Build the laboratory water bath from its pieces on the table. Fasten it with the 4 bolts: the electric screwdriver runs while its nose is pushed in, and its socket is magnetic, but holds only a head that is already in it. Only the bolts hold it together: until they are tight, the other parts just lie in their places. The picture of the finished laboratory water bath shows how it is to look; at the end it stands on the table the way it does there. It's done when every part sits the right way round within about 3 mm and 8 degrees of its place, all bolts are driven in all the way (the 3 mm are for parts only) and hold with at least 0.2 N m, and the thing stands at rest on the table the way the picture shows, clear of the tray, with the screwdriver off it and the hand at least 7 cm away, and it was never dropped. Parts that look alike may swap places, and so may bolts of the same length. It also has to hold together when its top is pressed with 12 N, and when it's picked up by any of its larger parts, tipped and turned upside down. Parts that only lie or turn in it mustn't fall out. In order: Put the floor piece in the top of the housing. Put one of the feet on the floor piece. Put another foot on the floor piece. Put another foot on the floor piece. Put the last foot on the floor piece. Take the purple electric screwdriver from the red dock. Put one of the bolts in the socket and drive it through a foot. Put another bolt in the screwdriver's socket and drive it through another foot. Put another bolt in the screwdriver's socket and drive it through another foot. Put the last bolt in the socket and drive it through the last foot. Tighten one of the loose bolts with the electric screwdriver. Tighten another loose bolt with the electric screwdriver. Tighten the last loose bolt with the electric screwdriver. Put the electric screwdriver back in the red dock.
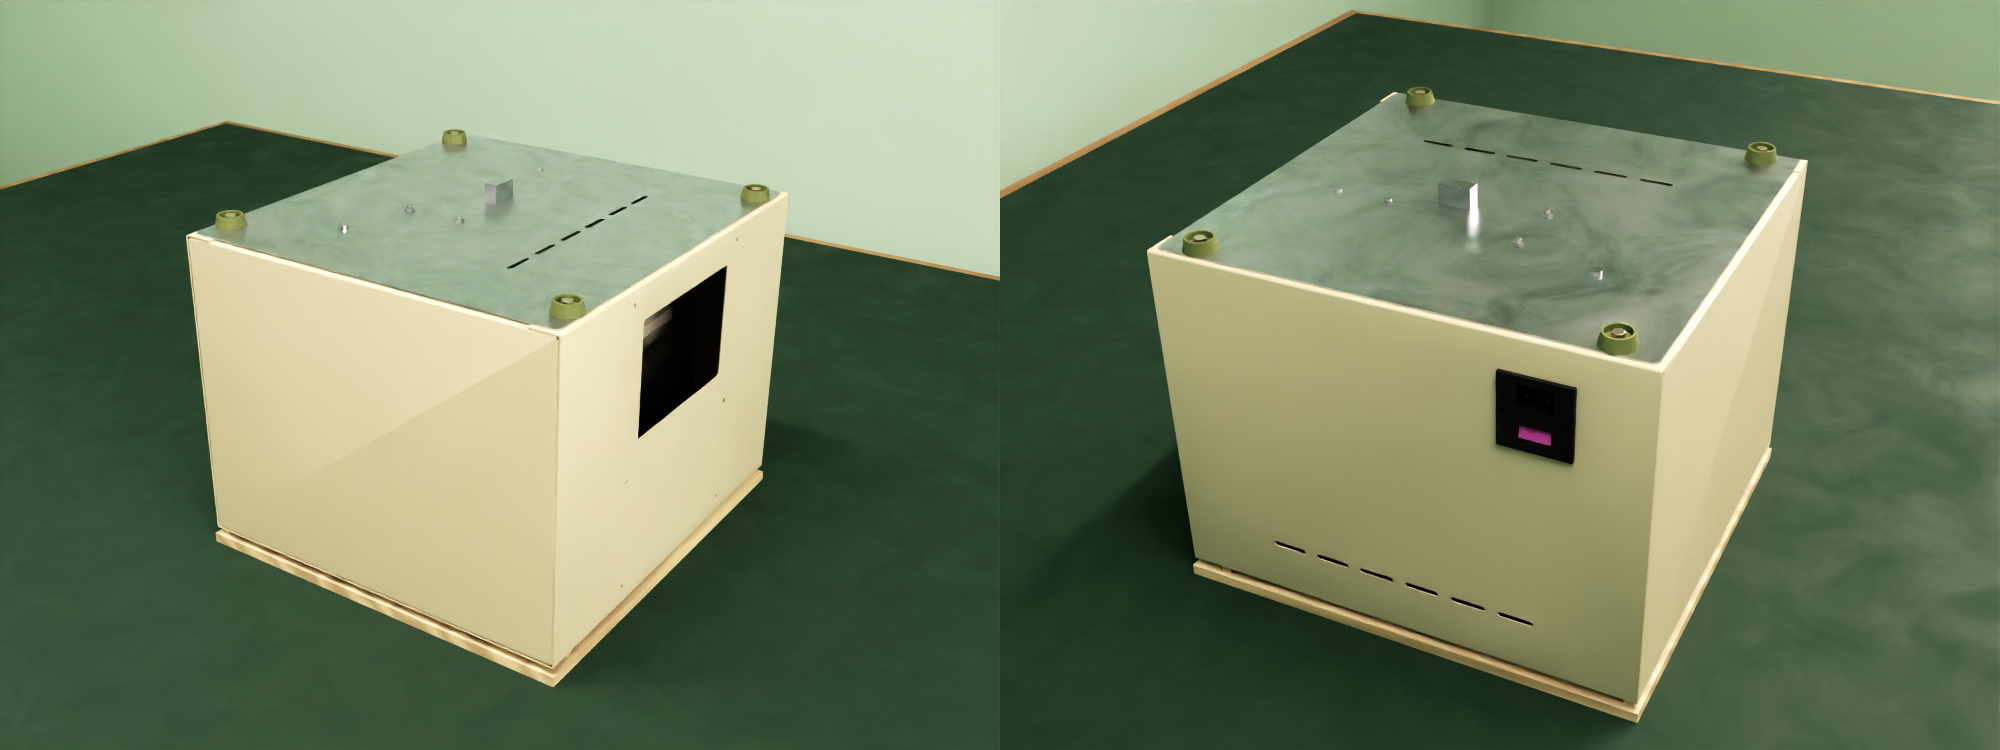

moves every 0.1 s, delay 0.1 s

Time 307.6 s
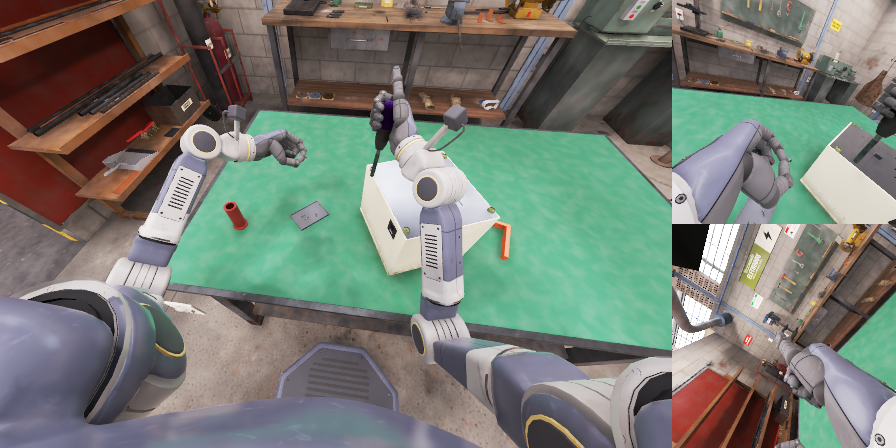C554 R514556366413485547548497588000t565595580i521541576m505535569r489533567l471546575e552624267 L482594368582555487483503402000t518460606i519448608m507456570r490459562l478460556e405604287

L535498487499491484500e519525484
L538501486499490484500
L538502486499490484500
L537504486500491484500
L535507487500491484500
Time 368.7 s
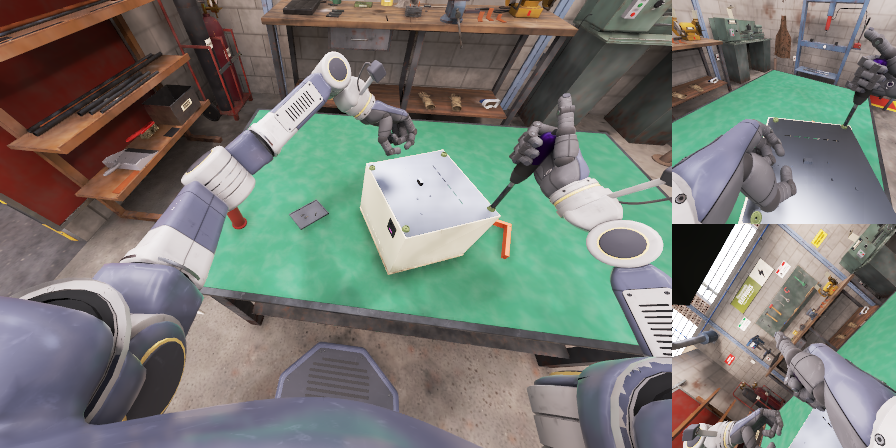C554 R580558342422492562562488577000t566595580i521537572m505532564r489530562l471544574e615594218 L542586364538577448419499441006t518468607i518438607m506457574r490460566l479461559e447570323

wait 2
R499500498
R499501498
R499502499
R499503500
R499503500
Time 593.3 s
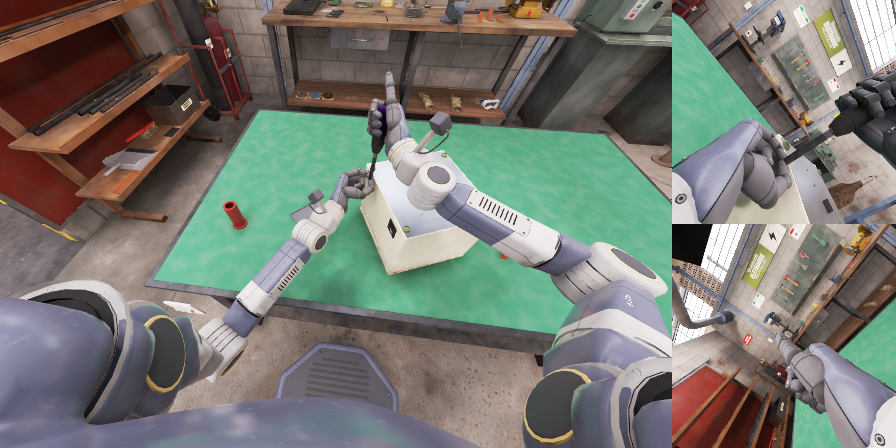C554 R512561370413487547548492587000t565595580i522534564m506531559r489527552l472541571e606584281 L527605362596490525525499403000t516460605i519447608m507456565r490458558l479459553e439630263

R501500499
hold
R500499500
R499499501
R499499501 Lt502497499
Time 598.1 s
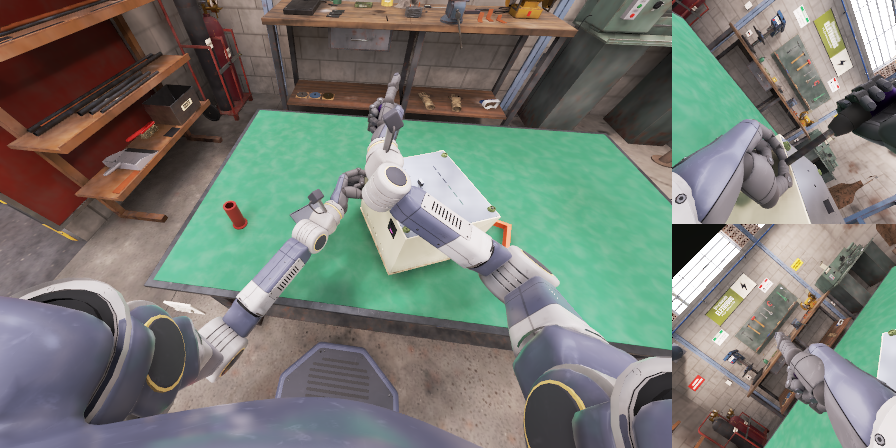C554 R516562377441495581581492558000t565595580i522534564m506531559r489528552l472541571e585599288 L527605362596490525525499403000t517460606i519447608m507456565r490458558l479459553e439630263

R496498491503481503500e526494485
R496498491502481503500
R496498492502481503500e522492488
R497498492502481503500e522486490 Lt502497498
R498498494502487502500e517486494
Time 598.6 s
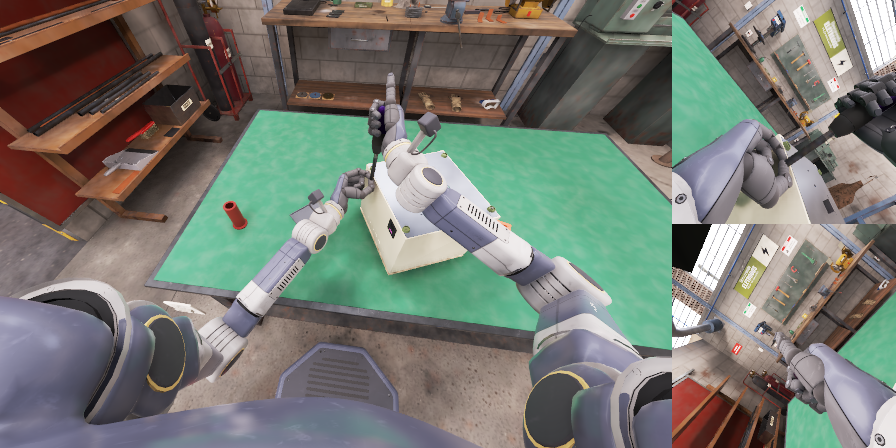C554 R513561372417489555556493583000t565595580i522534564m506531559r489527552l472541570e598596281 L527605362596490525525499403000t517459606i519447608m507456565r490458558l479459553e438630263

R498499496
Re502497501 L500497499
Li500502499
R500498499e501496502
R500496500
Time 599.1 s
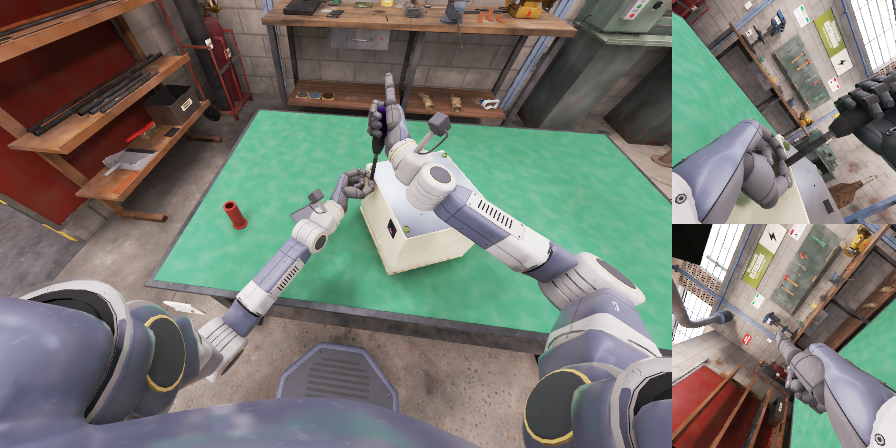C554 R512561371413488548549492587000t565595580i522534564m506531559r489528552l472541570e603590280 L527605362596490525525499403000t517460606i519447607m507456565r490458558l479459553e438630264

R500493499e502492503
R499491499 L500499498
R500491499e503488504 L500501498
R500491499
R500492499500499500500e504487504 Li500502500
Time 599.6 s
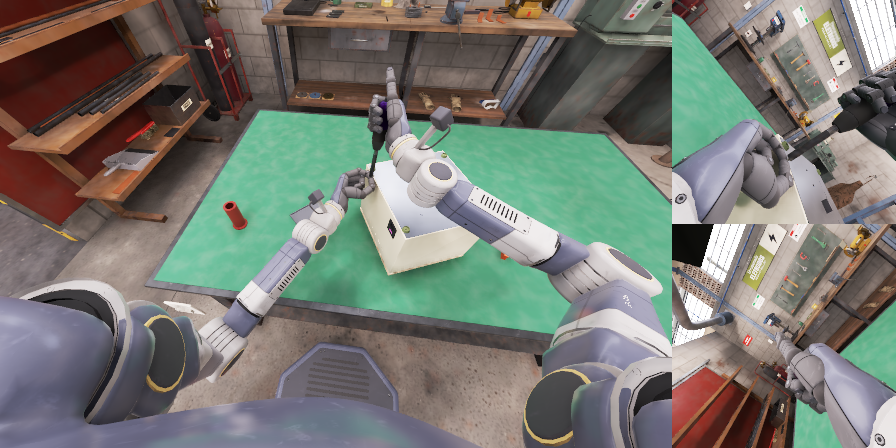C554 R512558371413487548549492587000t565595580i522534564m506531559r489528552l472541570e605585281 L527605362596490525525499403000t518460606i519447607m507456565r490458558l479459553e439630263

R499493499
hold
hold
hold
Lt500496498
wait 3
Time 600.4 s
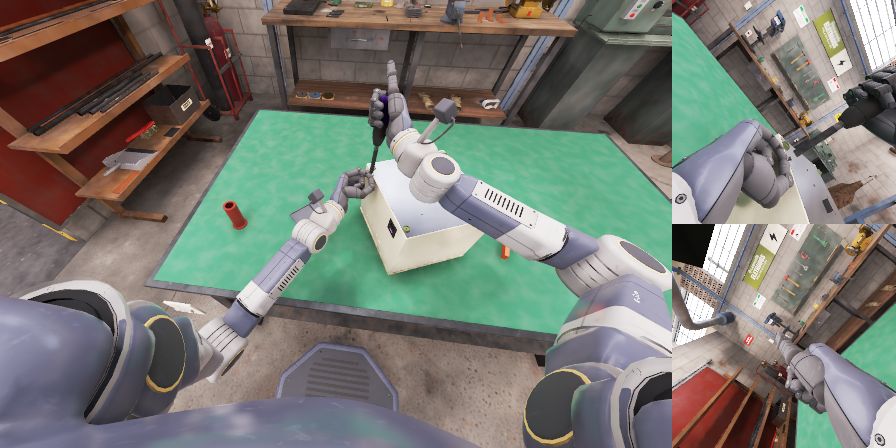C554 R512556371413487547548492587000t565595580i522534564m506531559r489528552l472541570e606581282 L527605362596490525525499403000t518460606i519447607m507456565r490458558l479459553e439630263

hold
hold
hold
Lt499496498
hold
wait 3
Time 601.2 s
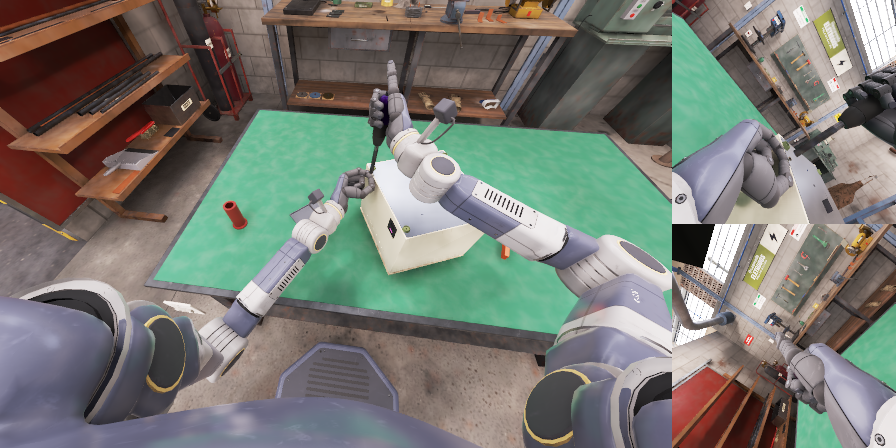C554 R512556371413487547548492587000t565595580i522534564m506531559r489528552l472541570e606581283 L527605362596490525525499403000t518460606i519447608m507456565r490458558l479459553e439630263

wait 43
Lt499497498
hold
hold
hold
hold
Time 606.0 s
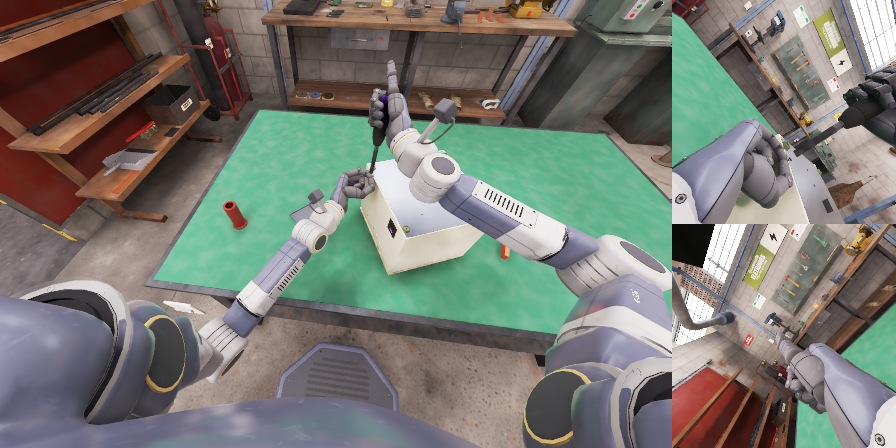C554 R512556371413487547548492587000t565595580i522534564m506531559r489528552l472541570e606581283 L527605362596490525525499403000t518460606i519447608m507456565r490458558l479459553e439630263

hold
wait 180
R500499498
R502499495502501499500
R504498492505501499500
R504498492505500500500
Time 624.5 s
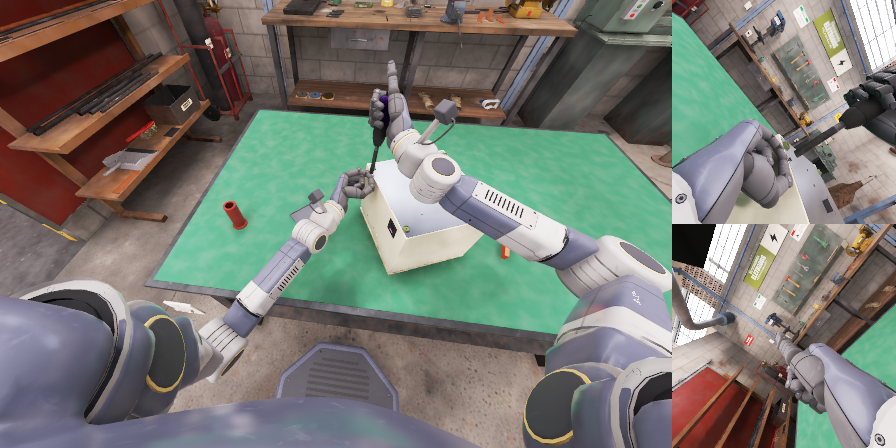C554 R512556370413487548549491587000t565595580i522534564m506531559r489528552l472541570e606582282 L527605362596490525525499403000t517460606i519447608m507456565r490458558l479459553e439630263

R502499493504500500500
R501500495
R500500498501500500500
hold
hold
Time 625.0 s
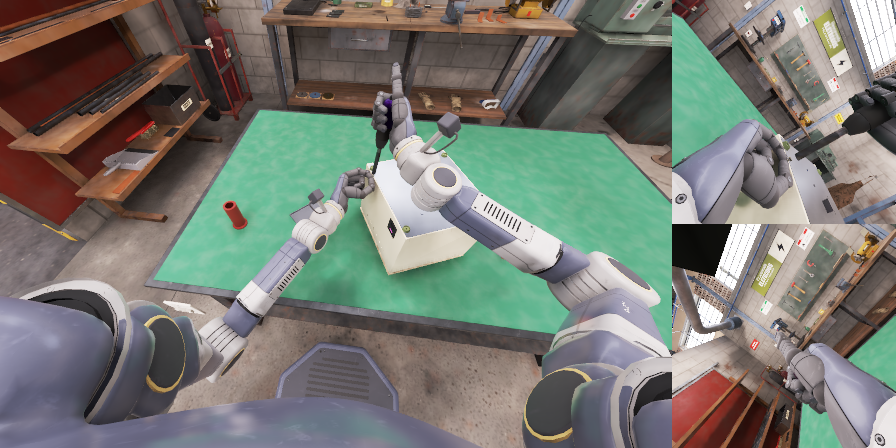C554 R514556368413483547549486586000t565595580i522534564m506531559r489528552l472541570e605588279 L527605362596490525525499403000t517460606i519447608m507456565r490458558l479459553e439630263

hold
hold
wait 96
R500500499
R500501499
R500503499
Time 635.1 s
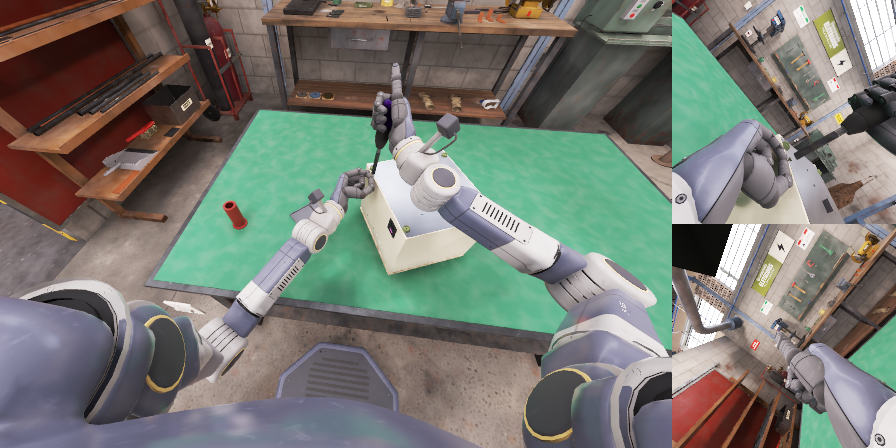C554 R514556368413483547549486586000t565595580i522534564m506531559r489528552l472541570e605589279 L527605362596490525525499403000t517460606i519447608m507456565r490458558l479459553e439630263

R500503499
R500503499
hold
R500501499
hold
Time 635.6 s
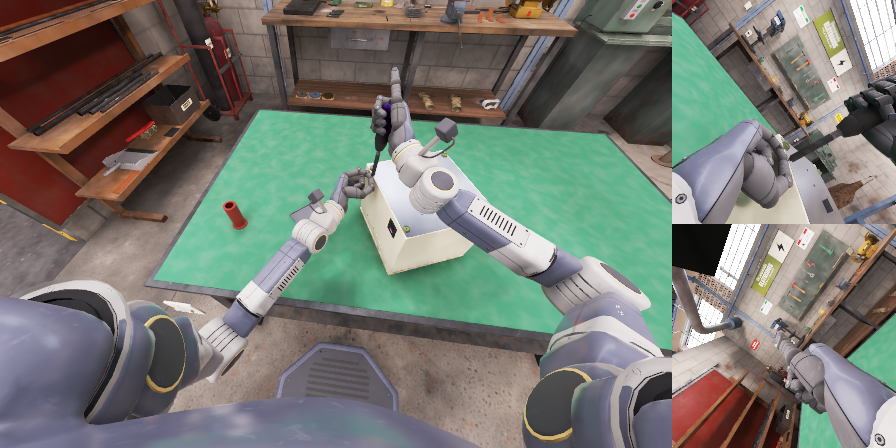C554 R514558368413483547549486586000t565595580i522534564m506531559r489528552l472541570e604591278 L527605362596490525525499403000t517460606i519447608m507456565r490458558l479459553e439630263

R500500499
R500500499
R500501499
R500501499
R500501499
hold
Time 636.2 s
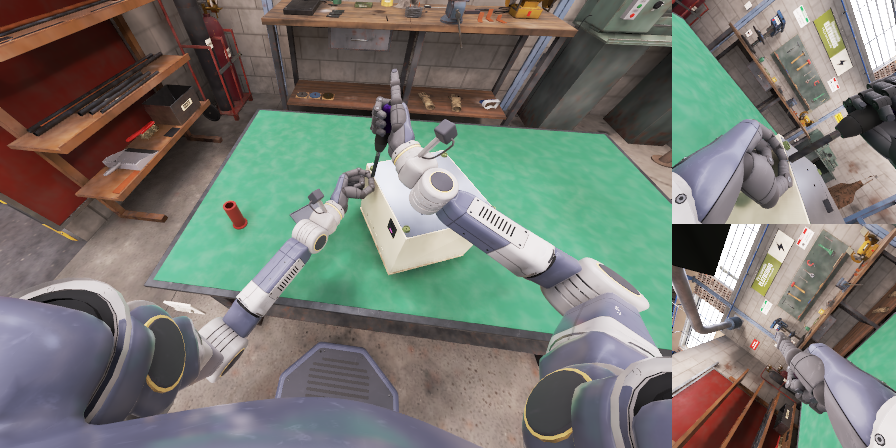C554 R514558368413483547549486586000t565595580i522534564m506531559r489528552l472541570e604591278 L527605362596490525525499403000t517460606i519447608m507456565r490458558l479459553e439630263

R500501499
R500501499
R500501499
R500499499 L500499499
hold
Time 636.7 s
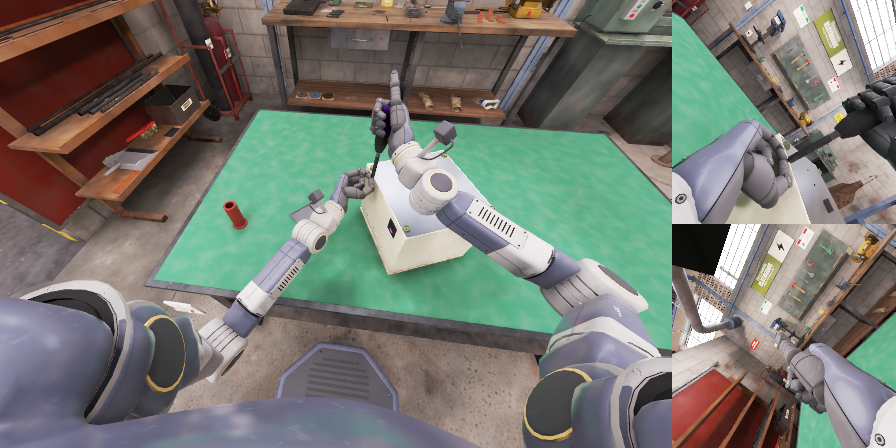C554 R514559368413483547549486586000t565595580i522534564m506531559r489528552l472541571e604592278 L527605362596490525525499403000t517460606i519447608m507456565r490458558l479459553e439630263

hold
hold
hold
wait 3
R500500499
R500501499
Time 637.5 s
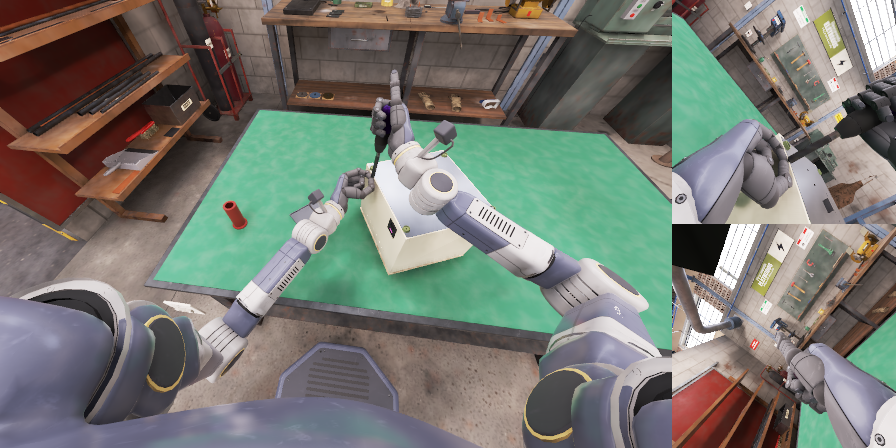C554 R514559368413483547549486586000t565595580i522534564m506531559r489528552l472541571e604591278 L527605362596490525525499403000t517460606i519447608m507456565r490458558l479459553e438630263

hold
hold
R501501499
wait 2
R500500501
R499500502
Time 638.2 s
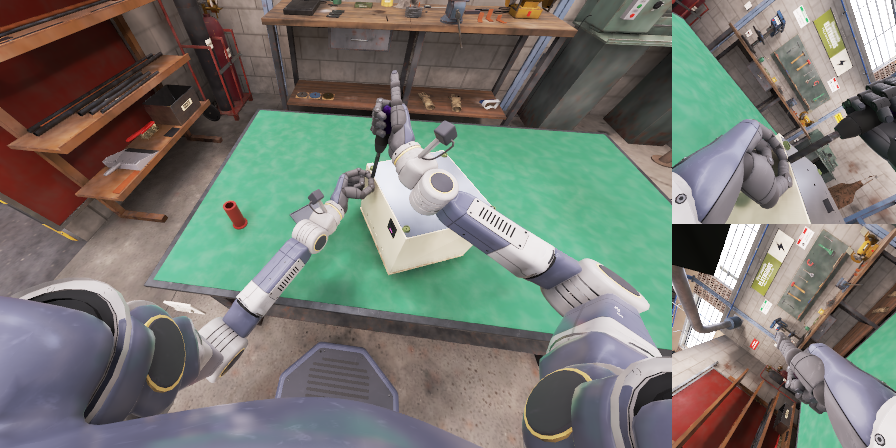C554 R514559368413484547549486586000t565595580i522534564m506531559r489528552l472541571e604592277 L527605362596490525525499403000t517460606i519447608m507456565r490458558l479459553e439630263

hold
R500500500
R501500498
R502500497
R502500497
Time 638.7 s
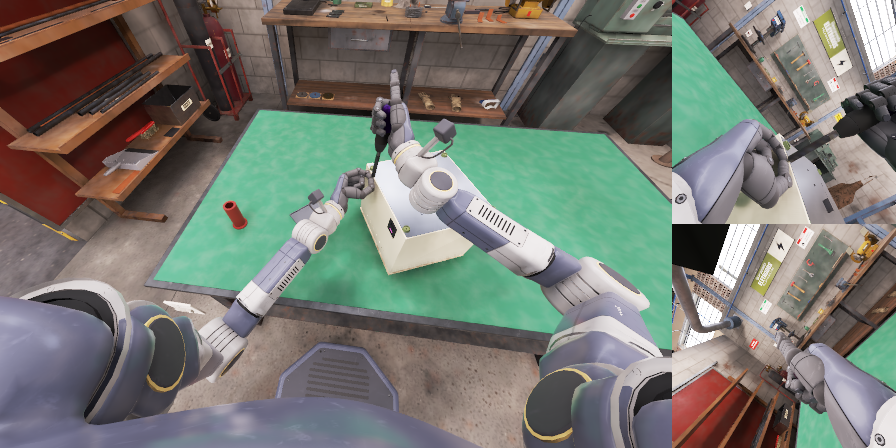C554 R514559369413484547549486586000t565595580i522534564m506531559r489528552l472541571e604591278 L527605362596490525525499403000t517460606i519447608m507456565r490458558l479459553e439630263

R501500499
R500500501
R499500502
hold
hold
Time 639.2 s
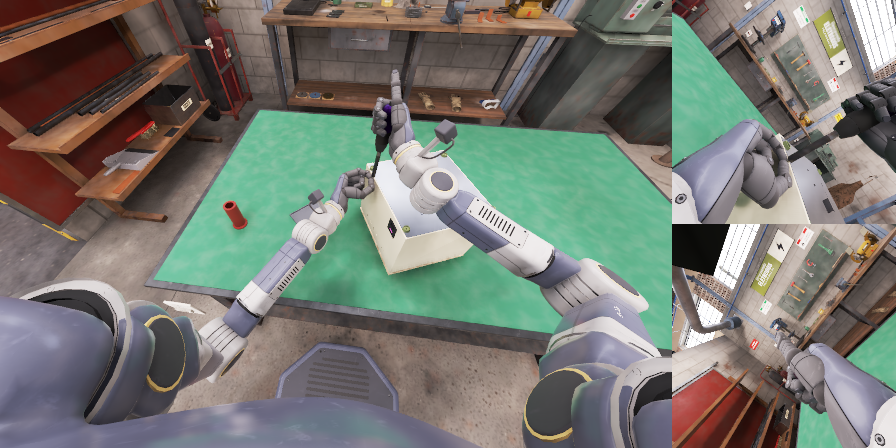C554 R514559369413484547549486586000t565595580i522534564m506531559r489528552l472541571e604591278 L527605362596490525525499403000t517460606i519447608m507456565r490458558l479459553e439630263

R502500498
R503500497
hold
hold
R501500500
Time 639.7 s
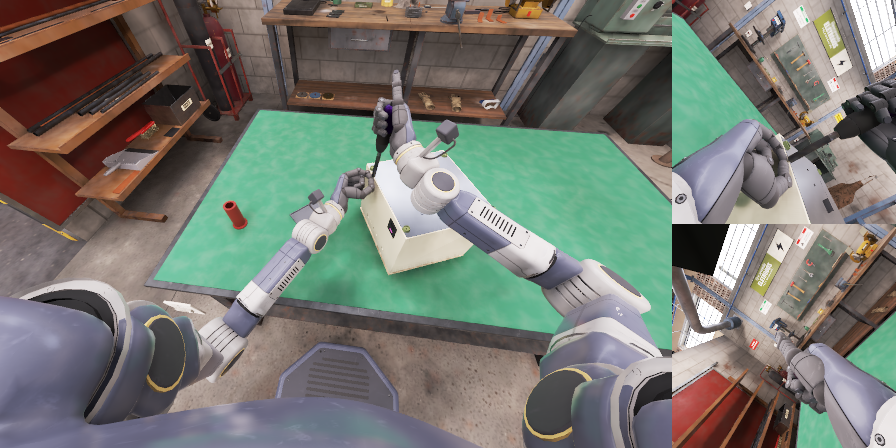C554 R515559368413483547549486586000t565595580i522534564m506531559r489528552l472541571e605592277 L527605362596490525525499403000t517460606i519447608m507456565r490458558l479459553e439630263

hold
R500500500
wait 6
Li501503498
hold
hold
hold
hold
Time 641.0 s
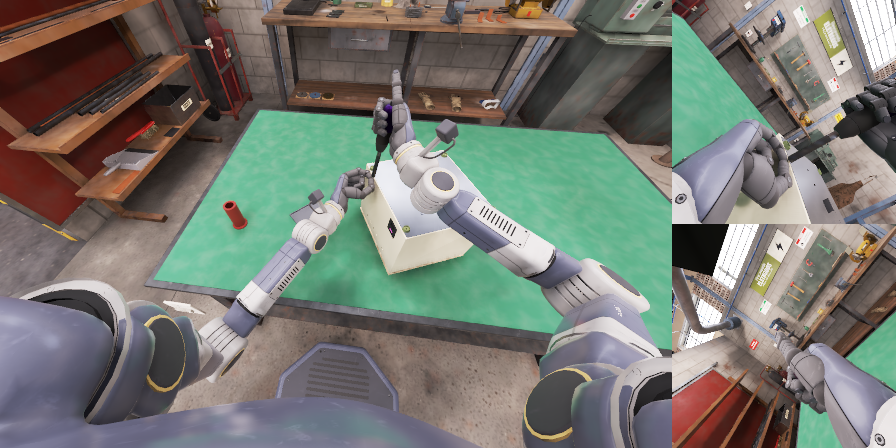C554 R515559369413483547549486586000t565595580i522534564m506531559r489528552l472541571e604591277 L527605362596490525525499403000t517460606i519447608m507456565r490458558l479459553e439630263

R500500498
R500500498501502499500
R501500501500509499500
R503500505499516499500
R504500506499519499500
R504500505499519499500
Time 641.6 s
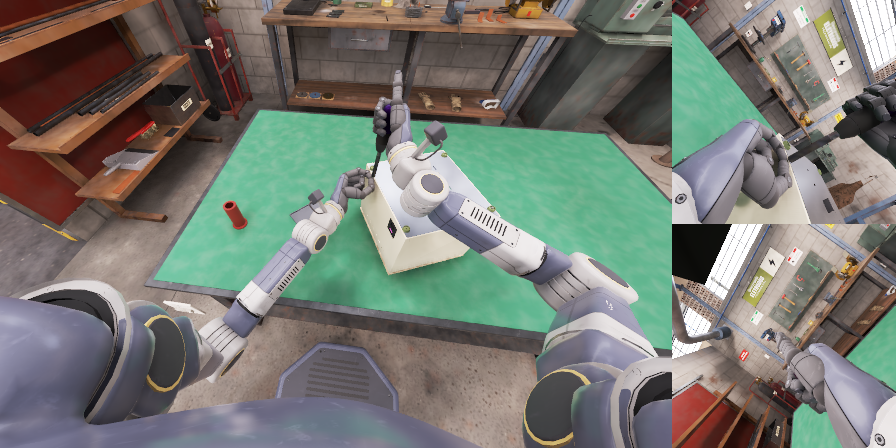C554 R516559371422485561563487577000t565595580i522534564m506531559r489528552l472541571e602591280 L527605362596490525525499403000t517460606i519447608m507456565r490458558l479459553e439630263

R505500504500519499500
R506500504500519499500
R506500504499520499500
R506501504499520499500
R506500503499519499500e475499516 Lt501497498
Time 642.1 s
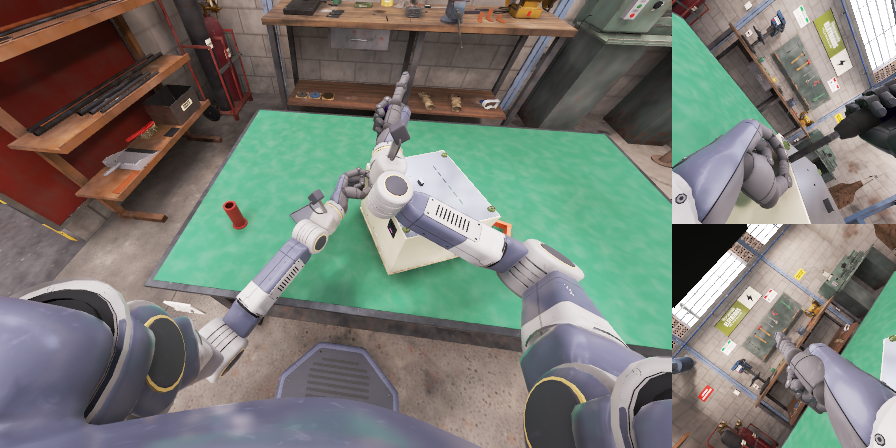C554 R520559374449487585586488549000t565595580i522534564m506531559r489527552l472541571e590594289 L527605362596490525525499403000t516460606i519447608m507456565r490458558l479459553e439630263

R507500503499519499500
R507500502500519499500
R505500500500514499500e482496510
R500500498500500499500
R496499497501487500500
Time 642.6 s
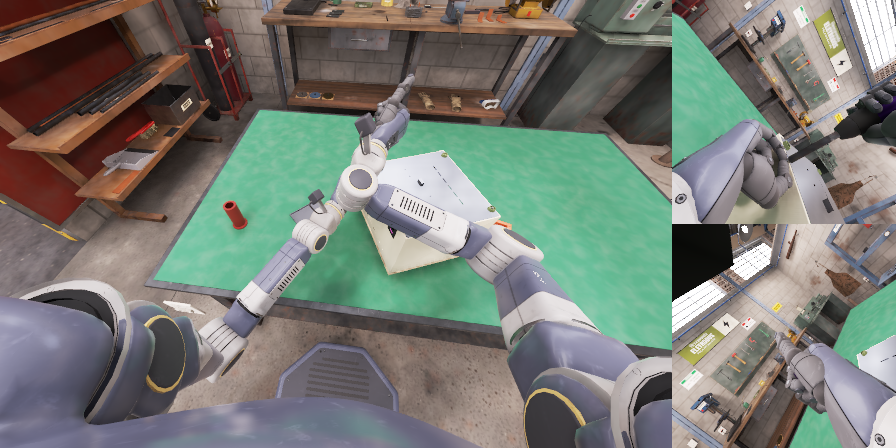C554 R524560376476489596597487523000t565595580i522534564m506531559r489527552l472541571e577593296 L527605362596490525525499403000t517460606i519447608m507456565r490458558l479459553e439630263

R495499496502481500500e526503486
R494499495502480500500
R493499495501480500500e528499484
R493499495501479500500
R494499494502479500500
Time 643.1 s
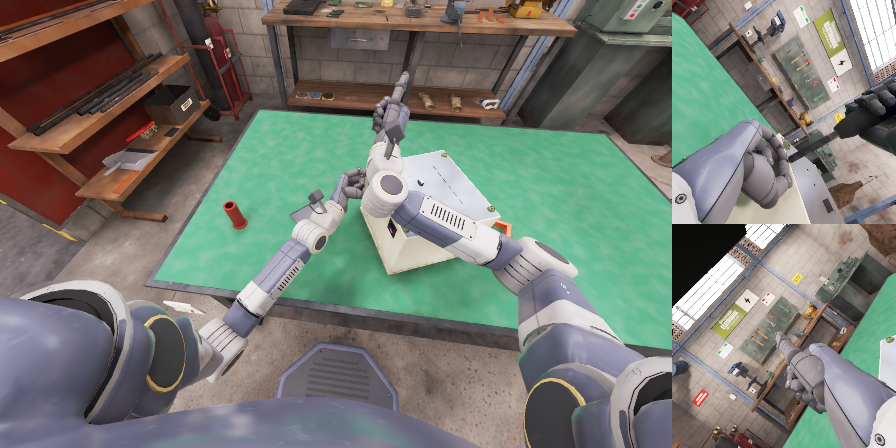C554 R519559374446487583584488553000t565595580i522534564m506531559r489527552l472541571e588594290 L527605362596490525525499403000t517460606i519447608m507456565r490458558l479459553e439630263

R495499492502480500500e526496482
R496499492502480500500
R496499492502479500500
R496499491502479501500
R497499492501482500500 L500498499
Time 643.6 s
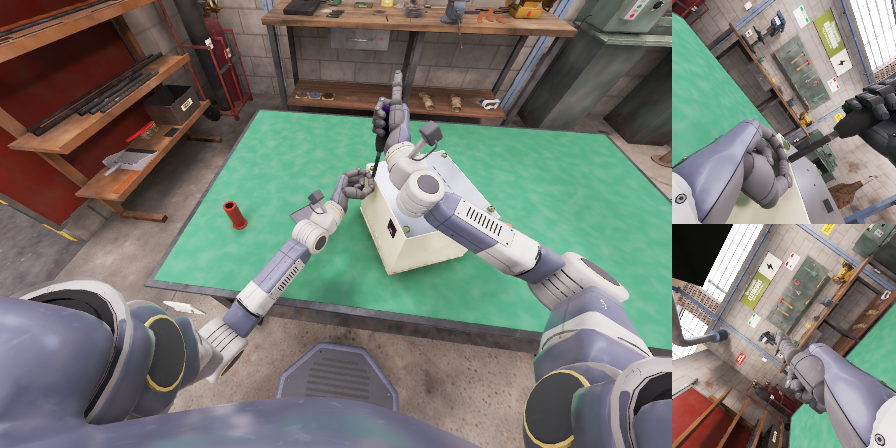C554 R515559370420484558560487579000t565595580i522534564m506531559r489527552l472541571e601592281 L527605362596490525525499403000t517460606i519447608m507456565r490458558l479459553e438630263

R498500494501489500500
hold
hold
L500497499
R499498498
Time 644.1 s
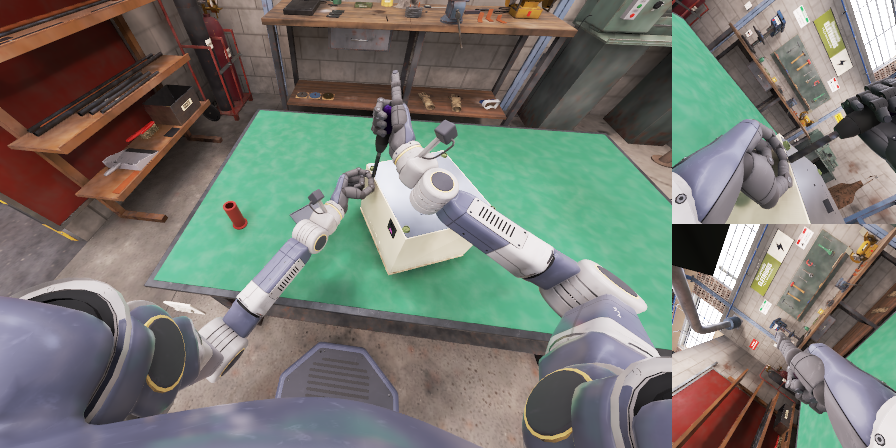C554 R514559369413484547549486586000t565595580i522534564m506531559r489527552l472541571e604592277 L527605362596490525525499403000t517460606i519447608m507456565r490458558l479459553e439630263

R499495498 L500498499
R499493498
R500492498 L499501499
R500491498
R500491499
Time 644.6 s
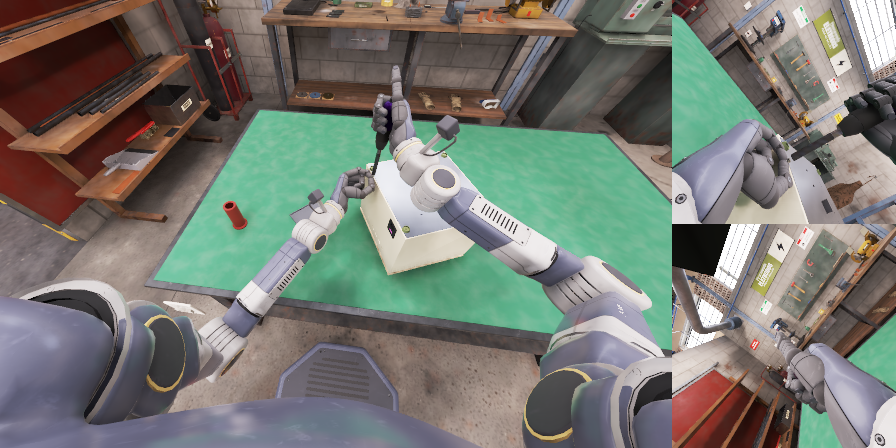C554 R514557368413483547549486586000t565595580i522534564m506531558r489527552l472541571e605590278 L527605362596490525525499403000t517460606i519447608m507456565r490458558l479459553e438630263

R499493499
R499495499
hold
hold
hold
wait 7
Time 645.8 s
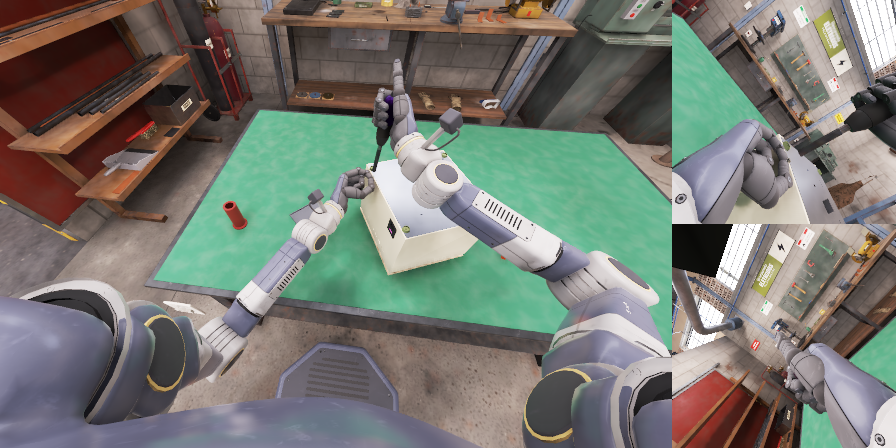C554 R514555368413483547549486586000t565595580i522534564m506531558r489527552l472541571e605588279 L527605362596490525525499403000t517460606i519447608m507456565r490458558l479459553e438630263

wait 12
Lt501497498
hold
hold
hold
Li500502499
hold
hold
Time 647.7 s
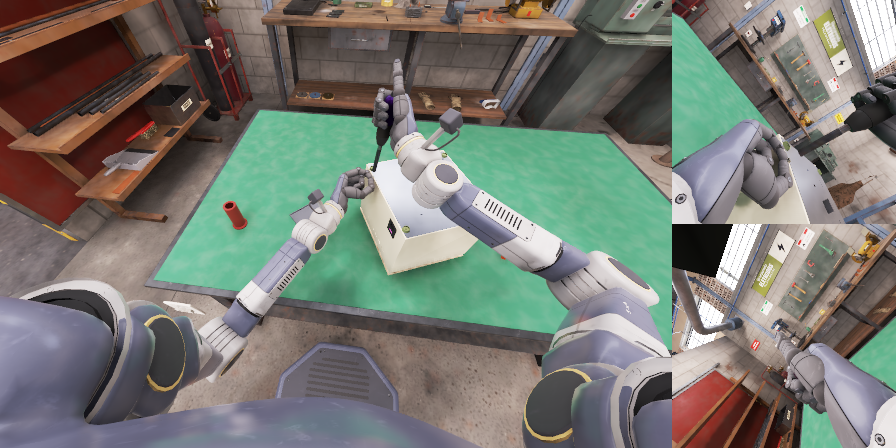C554 R514555368413483547549486586000t565595580i522534564m506531558r489527552l472541571e605588279 L527605362596490525525499403000t517460605i519447608m507456565r490458558l479459553e438630263

hold
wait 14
Lt501497499
hold
hold
Li500503499
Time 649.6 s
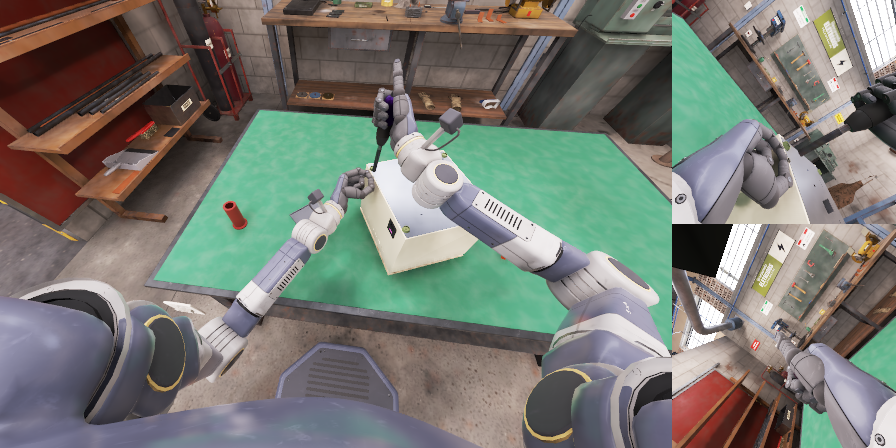C554 R514555368413483547549486586000t565595580i522534564m506531558r489527552l472541571e605588279 L527605362596490525525499403000t517460606i519447608m507456565r490458558l479459553e438630263

hold
L500500498
hold
hold
hold
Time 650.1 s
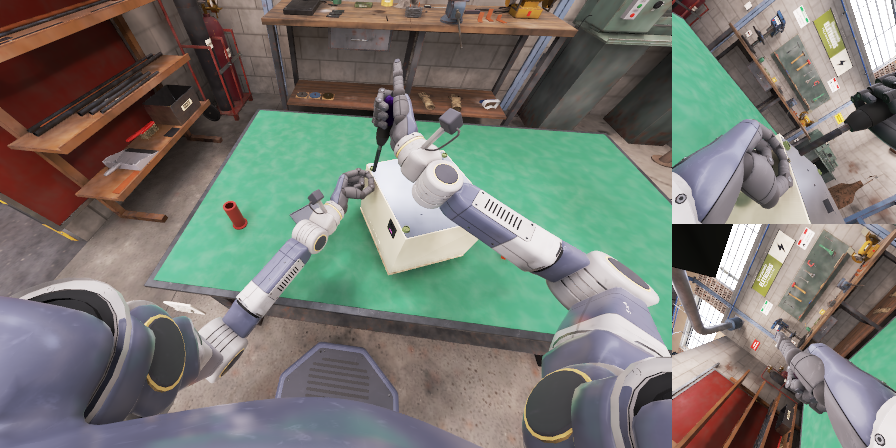C554 R514555368413483547549486586000t565595580i522534564m506531558r489527552l472541571e605588279 L527605362596490525525499403000t517460606i519447608m507456565r490458558l479459553e438630263

hold
hold
hold
hold
hold
hold
Lt500497498
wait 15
